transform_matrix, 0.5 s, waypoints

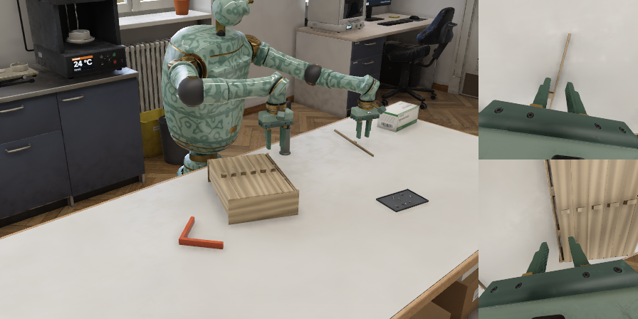R 472 -248 166, 1 0 -100, -64 -77 0, 39. L 637 250 63, 0 0 -100, -64 -77 0, 30. Base. Camera 1163 -1705 834, -45 79 -41, 87 50 0
right matrix: 0.766 -0.642 0.006 0.472 -0.643 -0.766 0.001 -0.248 0.004 -0.005 -1.000 0.166; gripper: 0.039
left matrix: 0.770 -0.638 -0.004 0.637 -0.638 -0.770 -0.001 0.250 -0.003 0.004 -1.000 0.063; gripper: 0.030
base: 0.000 0.000 0.000

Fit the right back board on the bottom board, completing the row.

right matrix: 0.766 -0.642 0.006 0.472 -0.642 -0.766 0.002 -0.248 0.004 -0.005 -1.000 0.166
left matrix: 0.770 -0.638 0.001 0.637 -0.638 -0.770 0.000 0.248 0.001 0.000 -1.000 0.014
